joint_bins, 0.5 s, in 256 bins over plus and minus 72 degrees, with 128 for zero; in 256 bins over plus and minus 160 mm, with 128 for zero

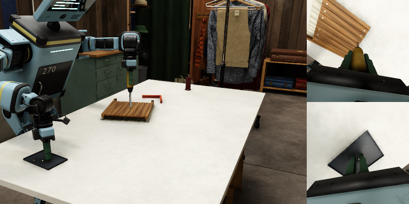R joints 91 68 -79 88 74 -71 144, 518 -489 777, 12 -7 -99, 84 -52 14, 11. L joints 121 15 -84 76 91 -97 -79, 569 59 976, 0 0 -100, 64 -77 0, 34. Torso joints 394. Base. Camera 1361 -1259 1328, -43 86 -29, 89 45 2

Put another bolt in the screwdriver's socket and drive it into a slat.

128 128 128 128 128 128 128 16 128 128 128 128 128 128 128 57 128 128 128 128
